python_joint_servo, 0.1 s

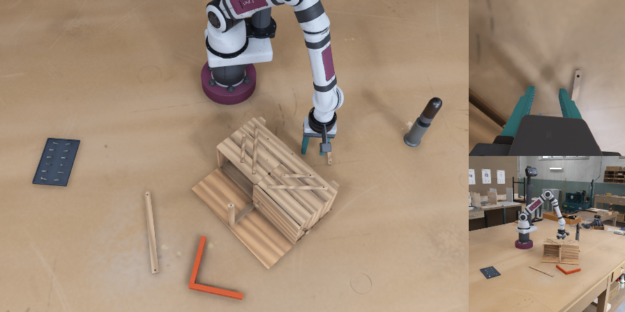R joints -36 40 118 -7 26 -139, 283 206 12, 0 0 -100, 20 98 0, 40. Camera 879 -82 1090, -49 5 -87, 13 99 -1
arm.servo_j([-0.635, 0.690, 2.058, -0.119, 0.447, -2.425])
arm.gripper.move(0.040)

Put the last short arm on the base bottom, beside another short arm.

arm.servo_j([-0.625, 0.680, 2.075, -0.123, 0.438, -2.424])
